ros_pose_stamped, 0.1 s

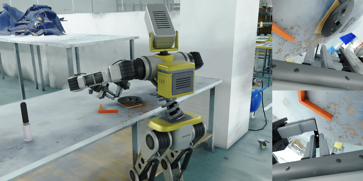R 449 89 115, -40 58 -71, -5 -79 -62, 10. L 480 109 99, -5 -78 -62, 40 -58 71, 16. Base. Camera -1167 860 649, 84 -47 -27, -50 -87 -3
right_pose: {position: {x: 0.4494, y: 0.0890, z: 0.1148}, orientation: {x: -0.924, y: -0.045, z: 0.200, w: 0.324}}
right_gripper: {position: 0.0096}
left_pose: {position: {x: 0.4800, y: 0.1091, z: 0.0991}, orientation: {x: 0.883, y: 0.174, z: -0.111, w: 0.422}}
left_gripper: {position: 0.0159}
base: {forward: 0.0000, left: 0.0000, turn_left: 0.000}

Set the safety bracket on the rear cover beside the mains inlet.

right_pose: {position: {x: 0.4499, y: 0.0877, z: 0.1149}, orientation: {x: -0.925, y: -0.045, z: 0.196, w: 0.322}}
right_gripper: {position: 0.0000}
left_pose: {position: {x: 0.4799, y: 0.1089, z: 0.0991}, orientation: {x: 0.882, y: 0.175, z: -0.111, w: 0.422}}
